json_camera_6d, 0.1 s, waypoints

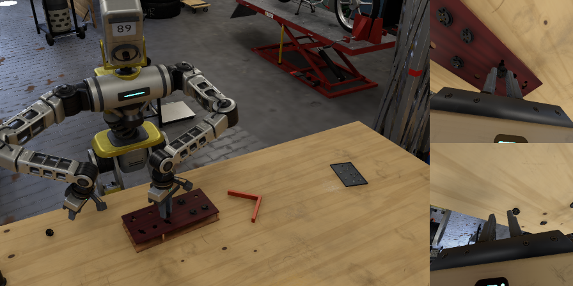R -465 233 1354, -39 66 64, -31 56 -77, 25. L -164 231 1368, 0 83 55, -51 47 -72, 21. Base. Camera 1794, 0 -84 -55
{"right": {"position": [-0.465, 0.233, 1.354], "rotation": [0.868, 0.495, 0.015, -0.309, 0.564, -0.766], "gripper": 0.025}, "left": {"position": [-0.164, 0.231, 1.368], "rotation": [0.861, 0.284, -0.422, -0.509, 0.474, -0.719], "gripper": 0.021}, "base": [0.000, 0.000, 0.000]}

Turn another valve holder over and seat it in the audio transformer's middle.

{"right": {"position": [-0.514, 0.262, 1.361], "rotation": [0.710, 0.698, 0.093, -0.280, 0.400, -0.873], "gripper": 0.025}, "left": {"position": [-0.163, 0.243, 1.376], "rotation": [0.862, 0.280, -0.422, -0.506, 0.475, -0.720], "gripper": 0.015}, "base": [0.000, 0.000, 0.000]}
